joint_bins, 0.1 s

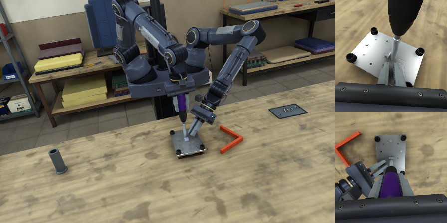R joints -25 50 -7 79 -16 59 29, 532 -44 185, 0 1 -100, 0 -100 -1, 32. L joints 25 71 36 97 -50 9 -38, 526 -10 44, 25 -68 -69, -94 -35 0, 9. Torso joints 536. Base. Camera 1398 -246 688, -85 14 -50, 23 97 -12

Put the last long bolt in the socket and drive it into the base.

127 126 128 126 128 132 127 0 128 128 128 128 128 128 128 23 128 128 128 128
